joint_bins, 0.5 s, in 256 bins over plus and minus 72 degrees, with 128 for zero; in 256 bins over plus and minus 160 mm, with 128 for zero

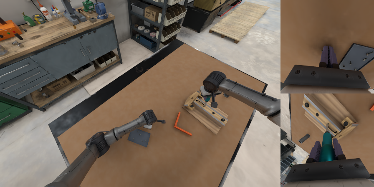R joints 82 60 -95 97 66 -94 39, 520 -442 227, 0 -41 -91, -1 91 -41, 34. L joints 30 4 -65 89 29 -98 141, 389 -58 20, 0 0 -100, -97 25 0, 3. Torso joints 391. Base. Head 0 60. Camera 227 0 763, 50 0 -87, 0 -100 0

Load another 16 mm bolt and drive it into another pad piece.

128 128 128 128 128 128 128 0 128 128 128 128 128 129 128 26 128 128 128 128 128 128
